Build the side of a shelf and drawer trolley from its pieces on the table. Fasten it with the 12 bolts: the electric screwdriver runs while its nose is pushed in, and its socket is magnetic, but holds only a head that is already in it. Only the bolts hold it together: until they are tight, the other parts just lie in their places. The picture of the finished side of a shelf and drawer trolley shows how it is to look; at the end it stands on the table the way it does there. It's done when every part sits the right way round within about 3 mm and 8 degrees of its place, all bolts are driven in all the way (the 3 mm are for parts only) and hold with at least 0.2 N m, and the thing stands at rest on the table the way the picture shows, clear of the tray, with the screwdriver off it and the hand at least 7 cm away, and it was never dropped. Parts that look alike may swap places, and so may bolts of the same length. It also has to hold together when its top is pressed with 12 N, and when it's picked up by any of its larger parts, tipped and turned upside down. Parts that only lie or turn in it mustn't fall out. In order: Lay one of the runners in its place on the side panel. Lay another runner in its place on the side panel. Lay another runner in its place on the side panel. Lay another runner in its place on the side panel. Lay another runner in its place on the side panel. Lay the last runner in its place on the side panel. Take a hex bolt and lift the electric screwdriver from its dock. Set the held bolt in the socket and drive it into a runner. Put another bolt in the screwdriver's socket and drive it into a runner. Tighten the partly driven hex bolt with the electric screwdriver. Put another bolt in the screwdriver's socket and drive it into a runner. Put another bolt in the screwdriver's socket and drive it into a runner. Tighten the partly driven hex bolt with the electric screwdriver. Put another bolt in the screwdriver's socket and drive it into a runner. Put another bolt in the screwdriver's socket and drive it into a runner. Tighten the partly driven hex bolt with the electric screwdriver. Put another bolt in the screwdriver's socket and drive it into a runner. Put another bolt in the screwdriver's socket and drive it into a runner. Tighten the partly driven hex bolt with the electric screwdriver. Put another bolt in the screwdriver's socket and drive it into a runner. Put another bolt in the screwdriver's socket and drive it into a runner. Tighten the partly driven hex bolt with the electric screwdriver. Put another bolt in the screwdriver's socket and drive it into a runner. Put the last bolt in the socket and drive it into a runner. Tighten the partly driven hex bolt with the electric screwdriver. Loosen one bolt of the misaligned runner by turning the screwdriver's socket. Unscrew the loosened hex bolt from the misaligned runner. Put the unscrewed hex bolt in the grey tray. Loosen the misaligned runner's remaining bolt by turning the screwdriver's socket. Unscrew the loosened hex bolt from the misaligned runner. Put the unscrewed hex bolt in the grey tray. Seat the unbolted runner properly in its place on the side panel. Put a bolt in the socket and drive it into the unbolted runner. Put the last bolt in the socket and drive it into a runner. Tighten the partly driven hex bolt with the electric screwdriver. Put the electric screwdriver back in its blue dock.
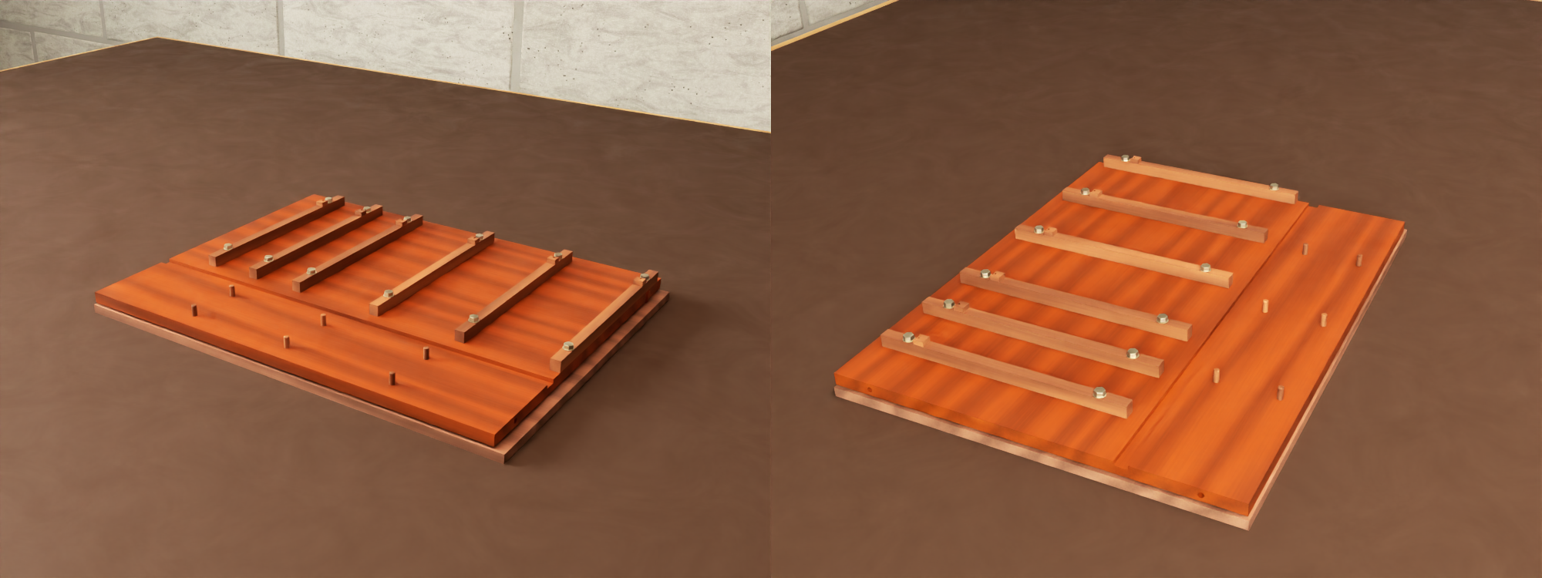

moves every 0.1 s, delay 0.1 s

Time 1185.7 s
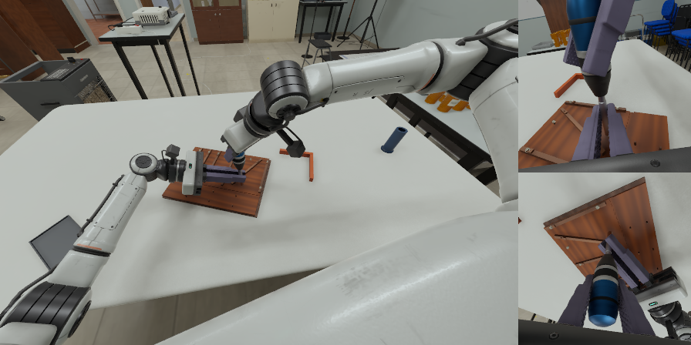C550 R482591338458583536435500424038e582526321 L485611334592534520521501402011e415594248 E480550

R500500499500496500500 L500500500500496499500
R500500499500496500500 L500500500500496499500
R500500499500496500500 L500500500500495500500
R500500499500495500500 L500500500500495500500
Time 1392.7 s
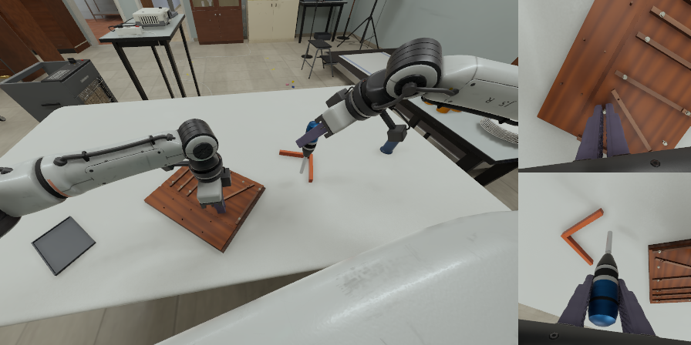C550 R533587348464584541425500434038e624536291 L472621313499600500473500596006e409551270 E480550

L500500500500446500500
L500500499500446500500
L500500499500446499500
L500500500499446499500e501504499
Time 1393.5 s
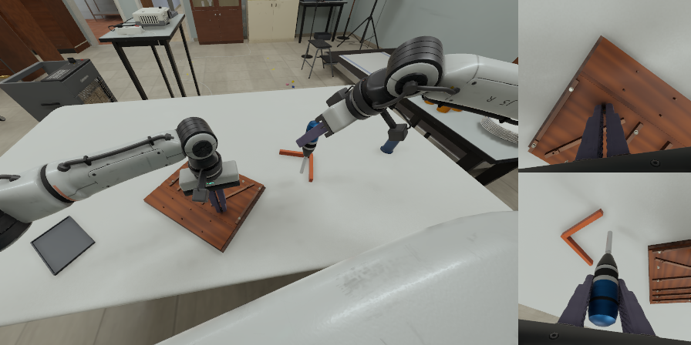C550 R533586348464584541425500434038e623536291 L469620313500600499407500464006e409555269 E480550

L500500500500447499500e500505498
L500500500500446500500
L500500500500446500500
L500500500500446500500
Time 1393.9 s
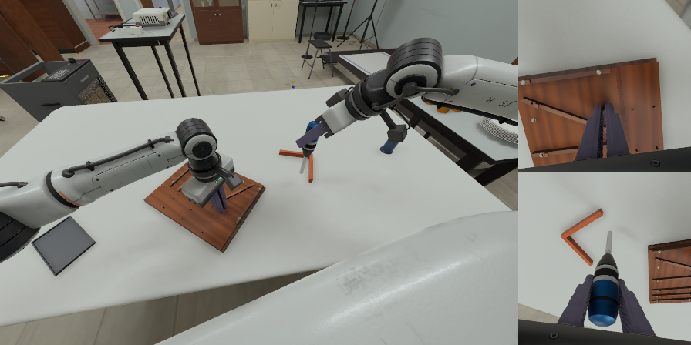C550 R533587348464584541425500434038e624536291 L469621312501600500463500407006e409559269 E480550

L500500500500453500514e501505499
L500500500501474500508
L500500500501492500500
hold
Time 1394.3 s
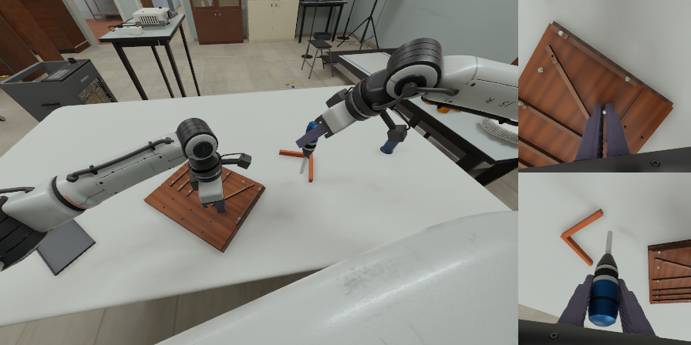C550 R533587348464584541425500434038e624536291 L470621311501600501526501403006e410561268 E480550

hold
hold
hold
hold
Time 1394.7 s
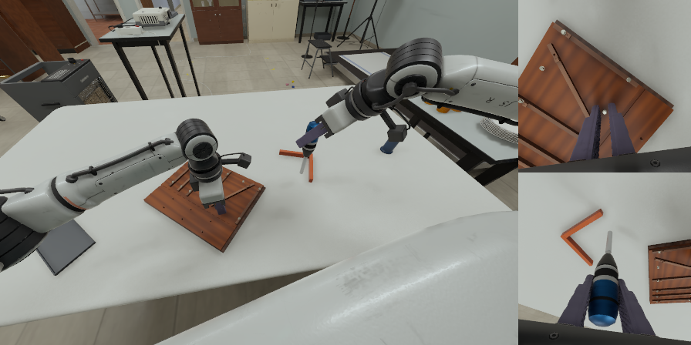C550 R533587348464584541425500434038e624536291 L470621311501600501527501404014e410561268 E480550

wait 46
L500499500
L500497500
hold
hold
hold
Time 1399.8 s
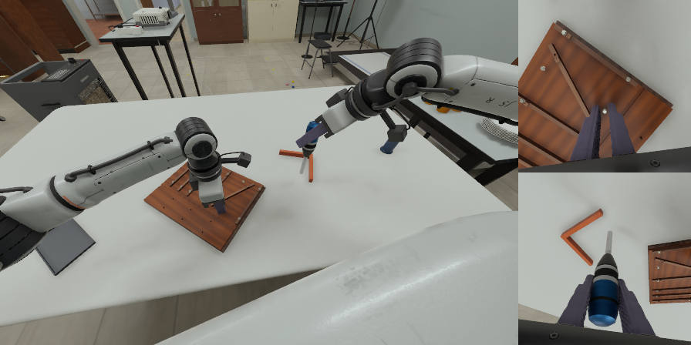C550 R533587348464584541425500434038e624536291 L470620311501600501527501404014e410561268 E480550

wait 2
L500500499500513500500
L500500500500535500500
L499500500500549500500
L500500500500553500500
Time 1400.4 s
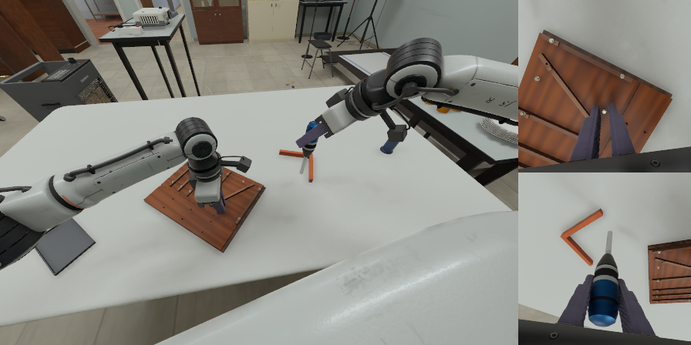C550 R533587348464584541425500434038e624536291 L470620311501600501502501400014e409560268 E480550

L500499500500554500500e499490503
L500500500500554501500
L500500500500554500500
L501500500500554500500
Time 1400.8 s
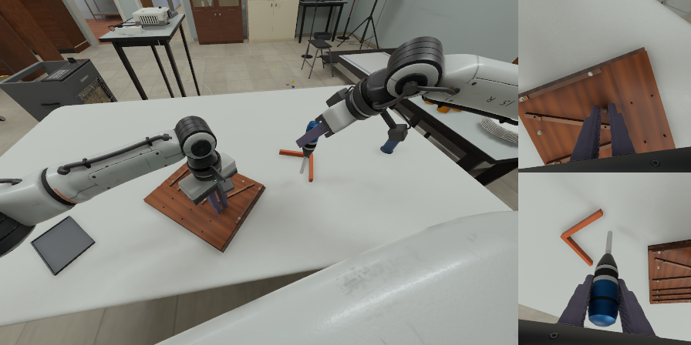C550 R533586348464584541425500434038e624536291 L469619312501600500428501431014e409556269 E480550

L500499500500554500500e500491502
L500500499500554500500
L499500500500553500500
L500500500500553500500
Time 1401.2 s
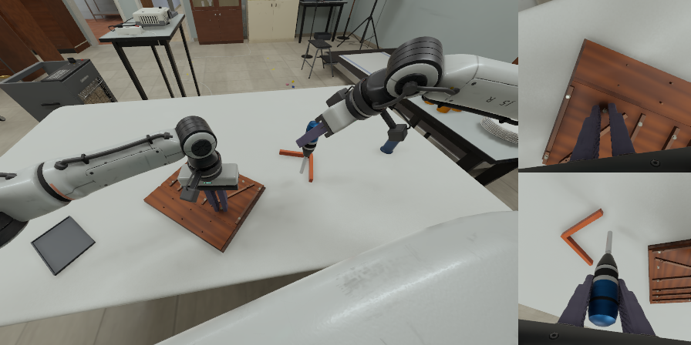C550 R533587348464584541425500434038e623536291 L470620313501600499400501507014e408554269 E480550

L501499500500554500500
L500500500500554501500e501492502
L500500500500554501500
L500499499500554500500
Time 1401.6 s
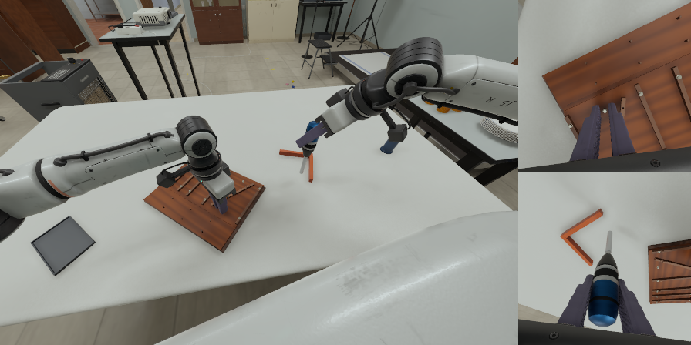C550 R533587348464584541425500434038e624536291 L471620313499600499437501578014e409551270 E480550

L500500499500554499500
L500500500500554500500
L500500500501554500500e500493501
L500499500500554500500
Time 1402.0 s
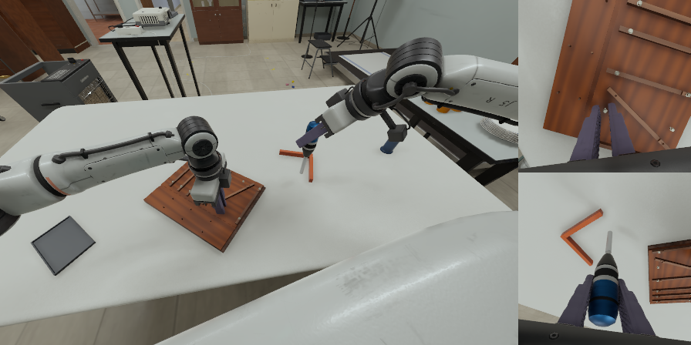C550 R533587348464584541425500434038e624536291 L472620312499600499515501599014e409550271 E480550

L499499500500553500500
L500500500500553500500
L499500500500554500500
L500500500500554500500e499494500
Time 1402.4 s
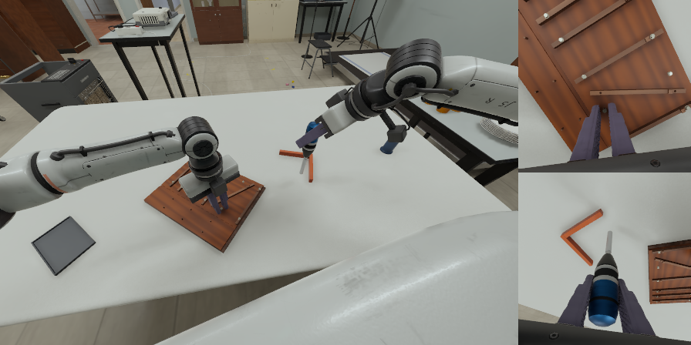C550 R533587348464584541425500434038e624536291 L472620311499600500583501556014e409548271 E480550

L500500500500554500500
L500500500500554500500
L500500500500541500500
L500500500500519500500
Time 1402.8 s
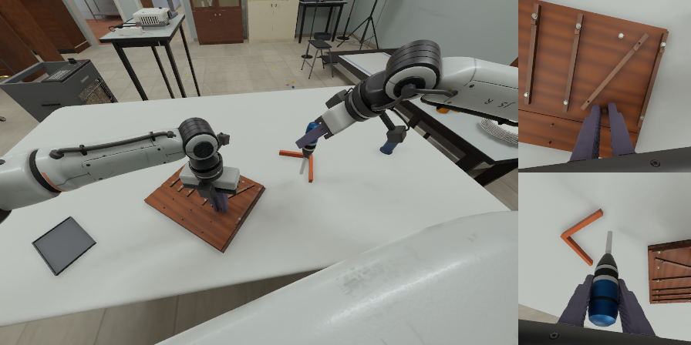C550 R533587348464584541425500434038e624536291 L471620311499600501597501476014e409547271 E480550

hold
hold
L500500500500500499486
hold
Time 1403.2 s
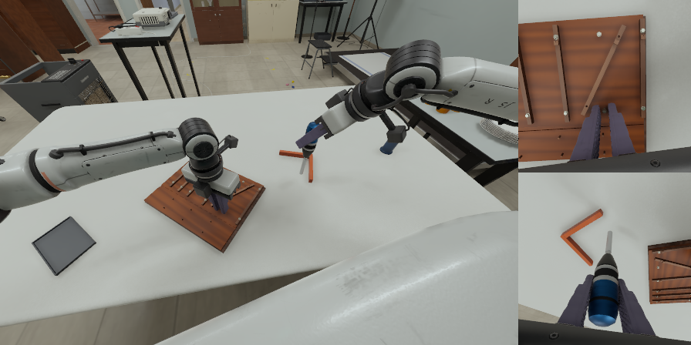C550 R533587348464584541425500434038e624536291 L471620310499600501592501460014e409547271 E480550

hold
hold
hold
hold
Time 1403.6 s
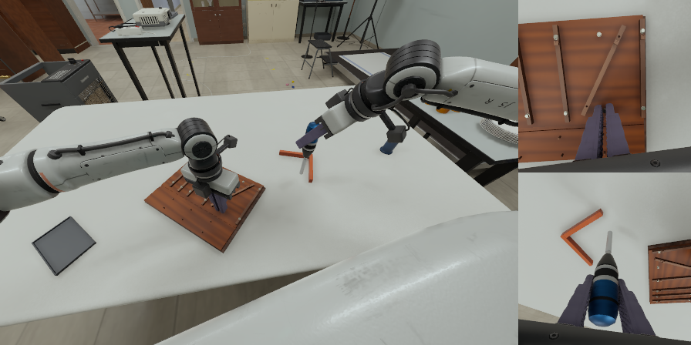C550 R533587348464584541425500434038e624536291 L471620311500600501592500460006e408547271 E480550

L500500500500488501500
L500500500500466501500
L500499499500451500500e499500500
L500500499500446499500
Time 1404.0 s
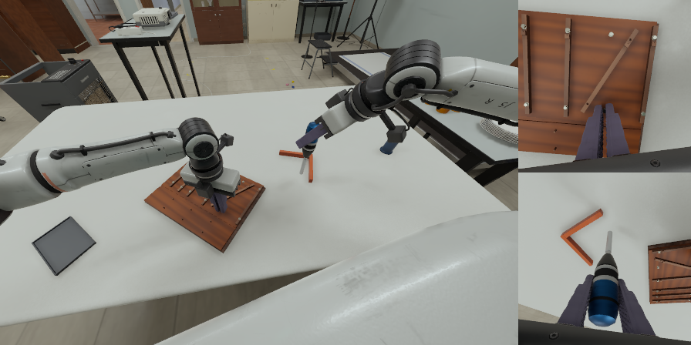C550 R533587348464584541425500434038e624536291 L471620311499600501599501483006e409547271 E480550

L500500499500446500500
L499500499500446500500
L499500499500446500500e501501500
L499500499499446500500
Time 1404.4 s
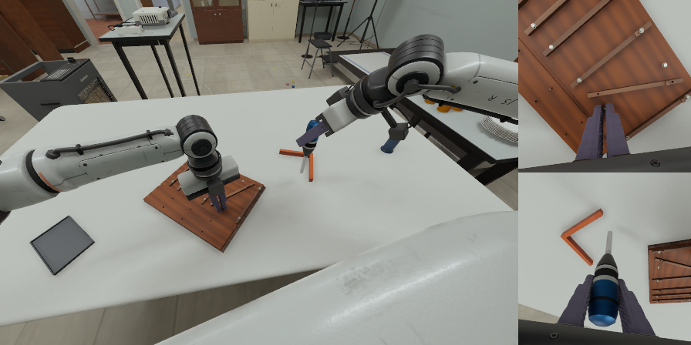C550 R533586348464584541425500434038e623535291 L472619311499600501579500561006e408548270 E480550

L500500499499446500500
L500499500499447501500
L500499499499447501500e501502501
L500499499500446500500
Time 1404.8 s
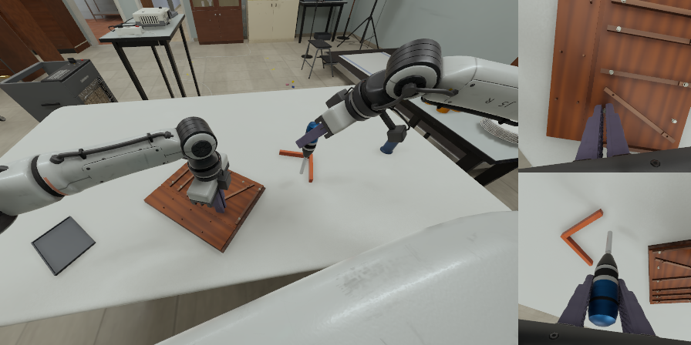C550 R533587348464584541425500434038e624536291 L472620313499600500508501600006e408550270 E480550

L500499499500446500500
L500500500500446500500
L500500500500446500500e500503499
L500500500500446499500
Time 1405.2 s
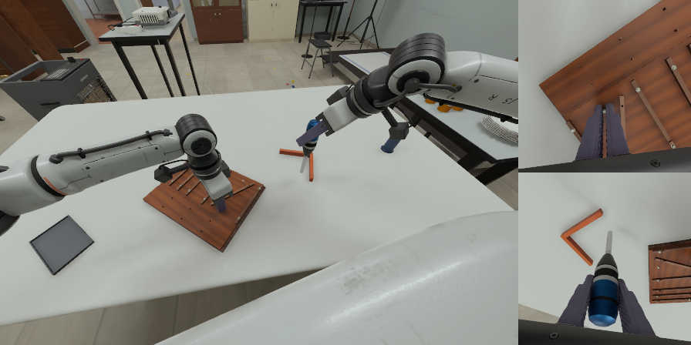C550 R533585348464584541425500434038e623535291 L471619313499600499432500573006e408551270 E480550

L500500500500446499500
L501500500500446500500
L501500500500446500500e501504500
L501500500500446500500
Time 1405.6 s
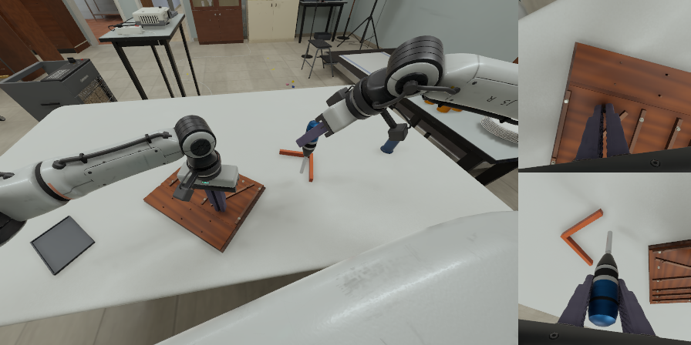C550 R533586348464584541425500434038e624536291 L470619313500600499400500499006e408554270 E480550

L501500500500446499500
L501500500500447499500
L501500500500447499500e500506498
L501500500500446500500
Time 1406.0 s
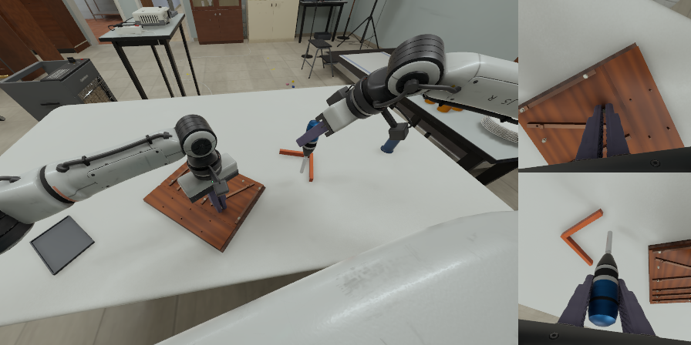C550 R533586348464584541425500434038e624535291 L469619312501600499433500426006e409556269 E480550

L501500500501446500500
L501500500501446499500
L501500500500458499514e500505498
L501500500500481499508
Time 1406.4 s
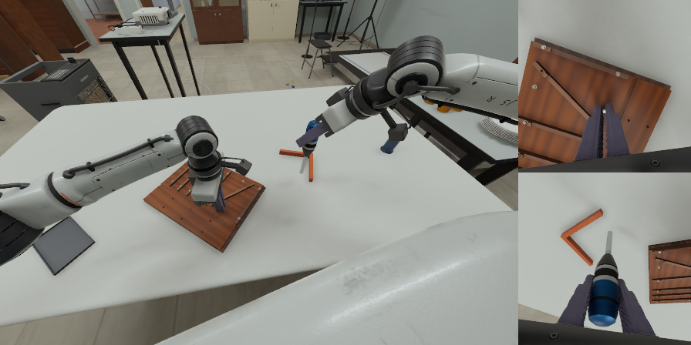C550 R533586348464584541425500434038e624536291 L469619311500600501509501400006e410560269 E480550

hold
hold
L501500500500500500500
L500500500500500500500
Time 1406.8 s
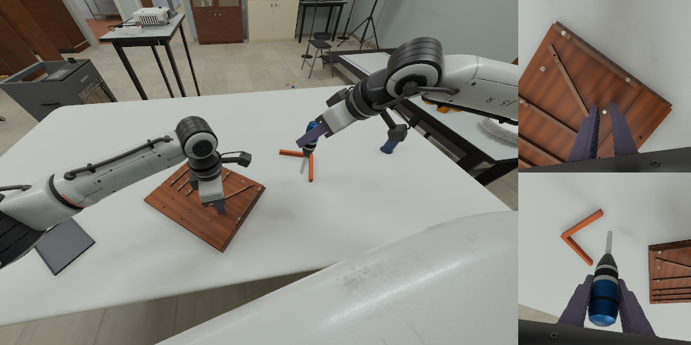C550 R533587348464584541425500434038e624536291 L470619311501600501526500404020e410560268 E480550

hold
hold
hold
hold
hold
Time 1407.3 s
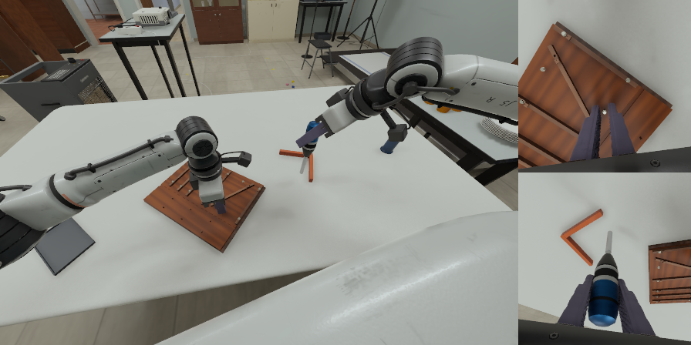C550 R533587348464584541425500434038e624536291 L470619311501600501526500404014e410560268 E480550

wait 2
L500500500500510500500
L500500500500532500500
L500500500500548500500
L500500500500553500500
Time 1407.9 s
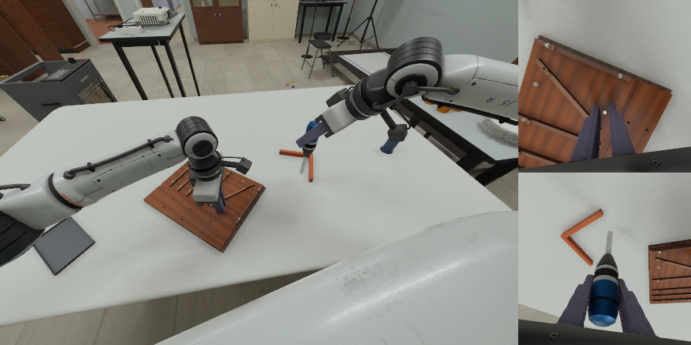C550 R533587348464584541425500434038e624536291 L470620311501600500494500400014e409560269 E480550

L499500499500554500500e497490502
L499499499500554500500
L500499500500554500500
L501500500500554500500
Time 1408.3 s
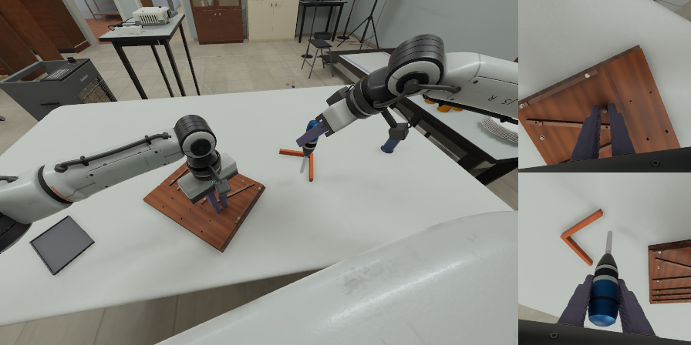C550 R533586348464584541425500434038e624535291 L469619312501600500422501437014e408555269 E480550

L501500500500554500500e500492501
L500500500500554500500
L500500500500554500500
L500500499500554500500
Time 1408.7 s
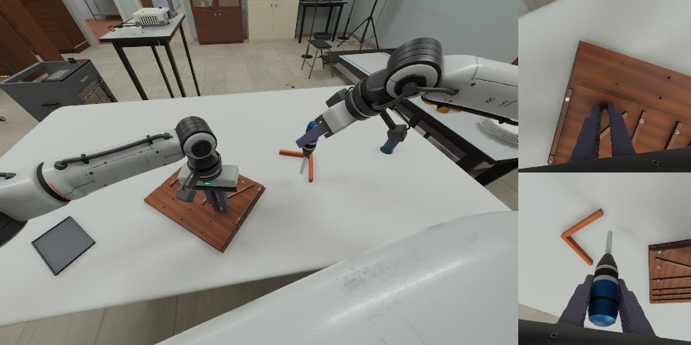C550 R533587348464584541425500434038e623536291 L470620313501600499401501515014e408553270 E480550

L500500500500554500500
L499500500500553500500e500492502
L500500500500553500500
L500499500501554500500
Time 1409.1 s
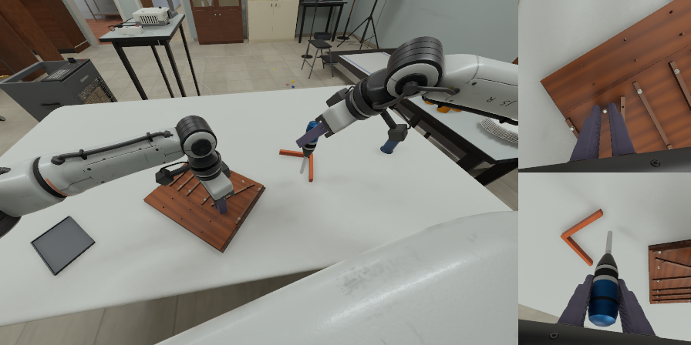C550 R533586348464584541425500434038e624535291 L471619313500600499444501583014e408551270 E480550

L500499500501554500500
L499500500500554501500
L500500500500554501500e501493501
L500500500500554500500
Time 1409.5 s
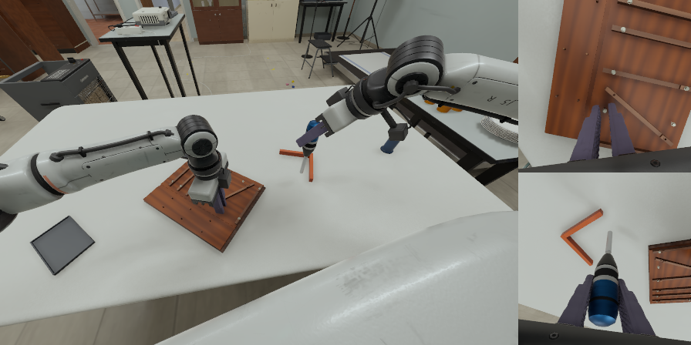C550 R533586348464584541425500434038e624536291 L472619312499600500523501597014e408549270 E480550

L500500500500554500500
L500500500500554500500
L500500500500554500500
L499500500500553500500e498495500
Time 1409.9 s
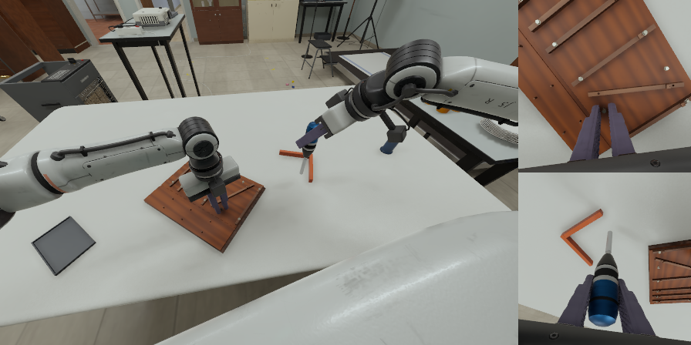C550 R533587348464584541425500434038e624536291 L472620311499600501588501548014e409548271 E480550

L499500500500553500500
L500499500500554500500
L501499500500544499500
L500500500500522500500
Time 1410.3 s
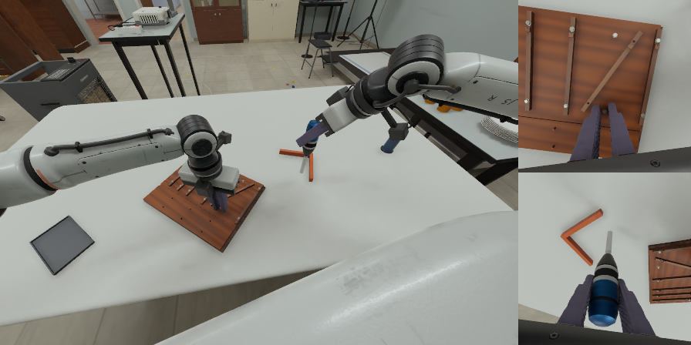C550 R533586348464584541425500434038e623536291 L471619311500600501595501470014e408546271 E480550

hold
L500500500500500500500
L500499500500500500486
hold
hold
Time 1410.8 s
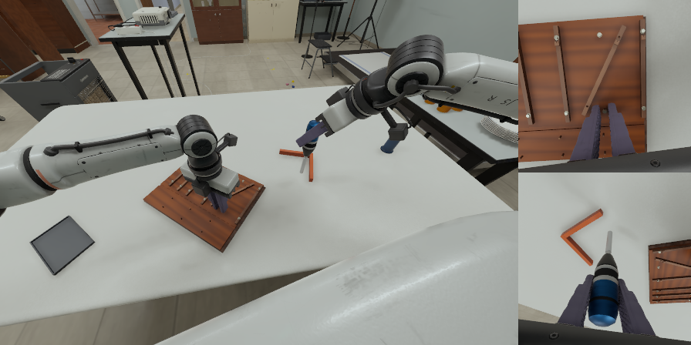C550 R533586348464584541425500434038e624535291 L471619311500600501591501459014e408545271 E480550

hold
hold
hold
L500500499500489499500e499498500
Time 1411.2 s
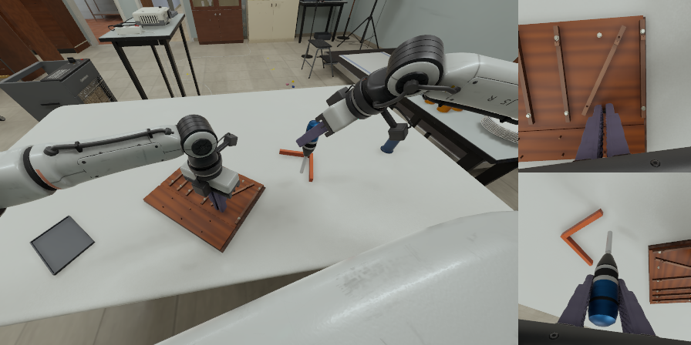C550 R533586348464584541425500434038e623535291 L471619311499600501591501459006e408545271 E480550

L500500499500467499500
L500500499500452500500
L500500500500447500500
L501500500500446500500
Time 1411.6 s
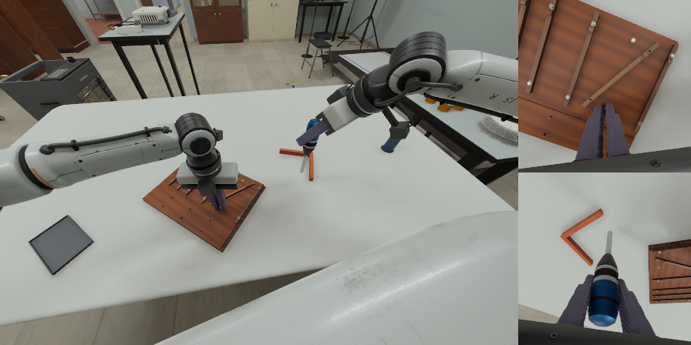C550 R533585348464584541425500434038e623535291 L471618311499600501599501512006e408545271 E480550

L501500500500446500500e502501500
L501500500500447500500
L501501500500447499500
L501501500500446499500e499504500
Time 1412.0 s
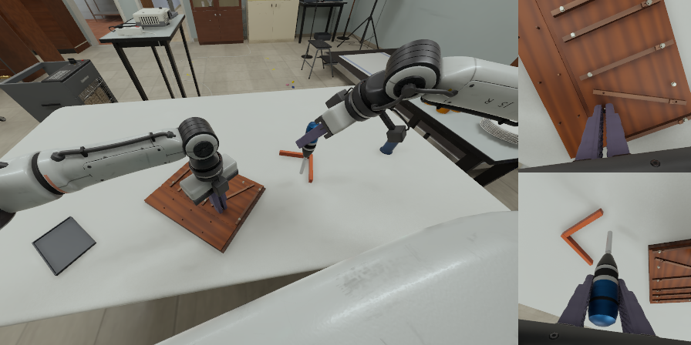C550 R533587348464584541425500434038e624536291 L472620312498600500559501581006e409548271 E480550

L501501500500446499500
L501501500500446500500
L501501500500446500500
L501501500500446499500
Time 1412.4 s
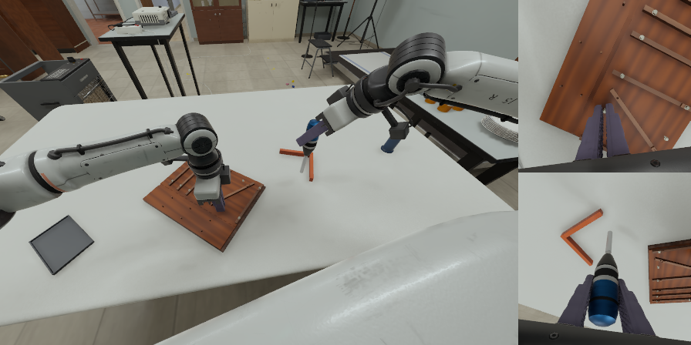C550 R533585348464584541425500434038e624535291 L472618313498600499479500598006e409548271 E480550

L501501500500446499500e499503498
L501501500500446499500
L500501500500446500500
L500501500500446500500
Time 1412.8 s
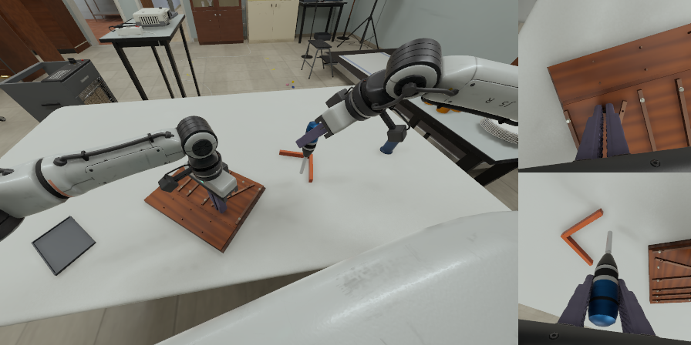C550 R533587348464584541425500434038e624536291 L471620313500600499414500551006e409552270 E480550

L500501501500446500500e499505499
L500501501501447499500
L501501501501447500500
L501501501500446500500
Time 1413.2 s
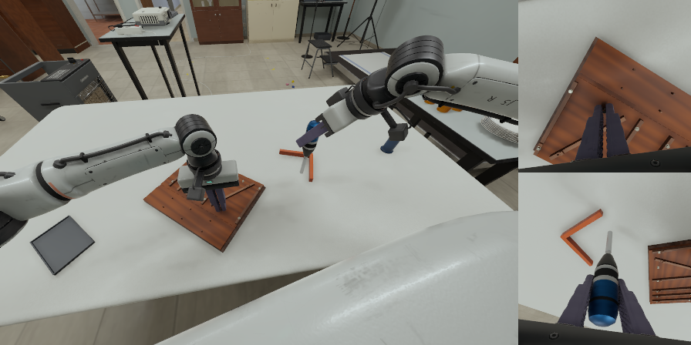C550 R533586348464584541425500434038e624536291 L470619313501600499404500471006e408553270 E480550

L500501501500446500500e500505499
L500501501501446499500
L500501500501446499500
L500501500501446500500
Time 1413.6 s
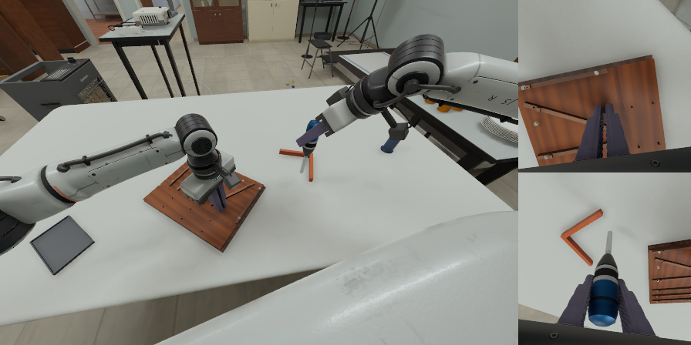C550 R533586348464584541425500434038e623535291 L469618312501600500457500410006e409556269 E480550

L500501500500446500500e502506499
L500501500500456500515
L500501500500478500508
hold
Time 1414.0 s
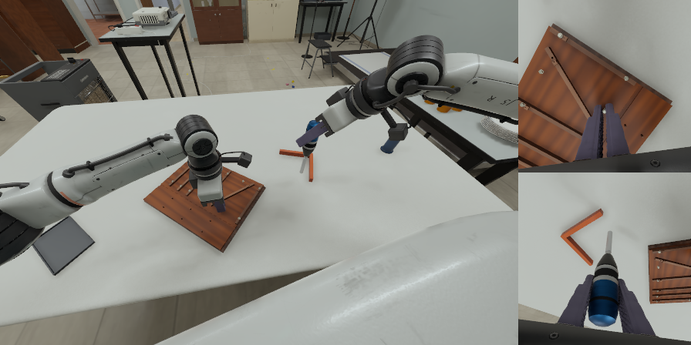C550 R533586348464584541425500434038e623535291 L470619311500600501525501403006e410559269 E480550

hold
hold
hold
hold
hold
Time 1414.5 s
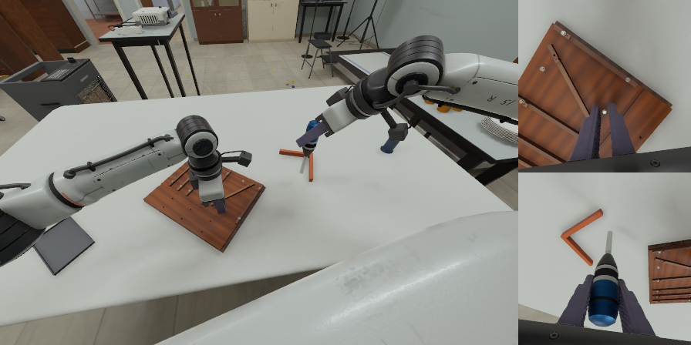C550 R533586348464584541425500434038e623536291 L470619311500600501526500404014e410560269 E480550

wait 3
L500500500500508500500
L500500500500530500500
L500500500500547500500
L500500500500553500500e497491501
